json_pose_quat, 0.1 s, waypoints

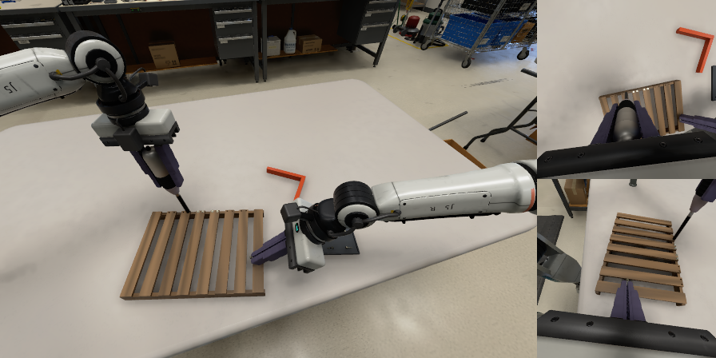R 346 30 47, -3 63 -78, 100 6 0, 2. L 475 239 163, -2 -7 -100, 0 -100 7, 36. Base. Head 1 48. Camera 148 2 537, 67 2 -74, 2 -100 0
{"right": {"position": [0.346, 0.030, 0.047], "rotation": [0.240, -0.648, -0.686, -0.230], "gripper": 0.002}, "left": {"position": [0.475, 0.239, 0.163], "rotation": [0.034, 0.999, -0.001, -0.010], "gripper": 0.036}, "base": [0.000, 0.000, 0.000], "head": [0.023, 0.838]}

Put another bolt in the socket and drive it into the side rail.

{"right": {"position": [0.347, 0.029, 0.037], "rotation": [0.236, -0.651, -0.686, -0.225], "gripper": 0.000}, "left": {"position": [0.475, 0.243, 0.163], "rotation": [0.050, 0.999, -0.001, -0.015], "gripper": 0.026}, "head": [0.028, 0.838]}
